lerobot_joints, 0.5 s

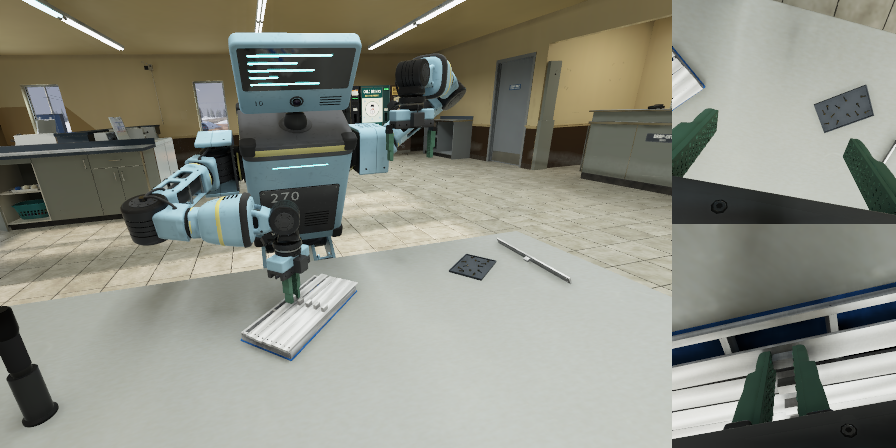R joints 107 29 -89 111 -103 89 -144, 441 -85 41, -1 0 -100, -72 69 1, 17. L joints 24 123 41 128 -45 92 -128, 318 291 351, 0 0 -100, 0 100 0, 110. Torso joints 361. Base. Camera 1173 -145 474, -92 23 -32, 25 97 -4
{"right_j1.pos": 106.7, "right_j2.pos": 28.7, "right_j3.pos": -88.9, "right_j4.pos": 110.6, "right_j5.pos": -103.0, "right_j6.pos": 89.0, "right_j7.pos": -144.2, "right_grip.pos": 15, "left_j1.pos": 24.4, "left_j2.pos": 122.7, "left_j3.pos": 40.7, "left_j4.pos": 127.5, "left_j5.pos": -44.7, "left_j6.pos": 92.5, "left_j7.pos": -127.6, "left_grip.pos": 100, "t1.pos": 361.3, "forward.pos": 0.0, "left.pos": 0.0, "turn_left.pos": 0.0}

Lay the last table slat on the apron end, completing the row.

{"right_j1.pos": 106.8, "right_j2.pos": 28.7, "right_j3.pos": -88.8, "right_j4.pos": 110.7, "right_j5.pos": -102.9, "right_j6.pos": 89.1, "right_j7.pos": -144.2, "right_grip.pos": 31, "left_j1.pos": 24.4, "left_j2.pos": 122.3, "left_j3.pos": 40.5, "left_j4.pos": 127.6, "left_j5.pos": -45.0, "left_j6.pos": 92.6, "left_j7.pos": -127.6, "left_grip.pos": 100, "t1.pos": 361.3, "forward.pos": 0.0, "left.pos": 0.1, "turn_left.pos": 0.0}
